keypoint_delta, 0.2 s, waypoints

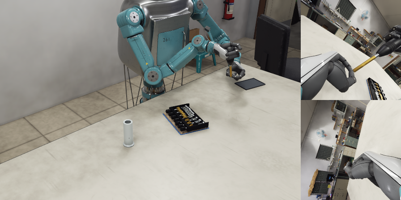R 428 508 1423, 96 -25 -12, -1 42 -91, 0, tips 36 63 103, 19 34 72, 5 34 71. L 407 695 1508, -68 21 -70, -73 -10 68, 0, tips 18 -42 106, 20 -52 107, 6 -45 63. Base. Camera 823, 0 48 88, 100 0 0

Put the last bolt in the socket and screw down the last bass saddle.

R501500501499499498499500498t498503499i503510484m501511486 L498493502504514501512517497t501494496i501505498m500501501 B500500500
